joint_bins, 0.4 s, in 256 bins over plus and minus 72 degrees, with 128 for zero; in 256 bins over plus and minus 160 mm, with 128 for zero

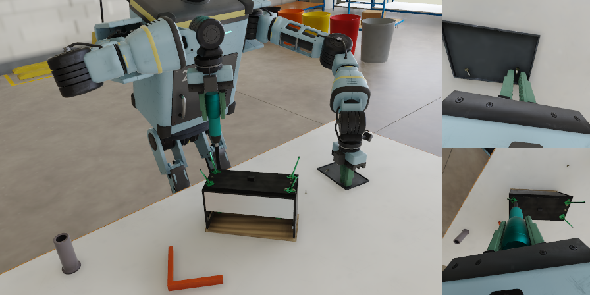R joints 116 46 -83 120 -80 98 -70, 399 -185 328, 2 -1 -100, 57 82 0, 36. L joints 93 28 -107 71 -95 63 119, 546 206 16, 0 0 -100, 95 -30 0, 12. Torso joints 470. Base. Camera 1143 -685 716, -72 50 -48, 60 80 -7

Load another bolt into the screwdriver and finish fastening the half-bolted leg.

128 126 128 127 128 128 129 0 128 128 128 128 128 127 127 0 128 128 128 128
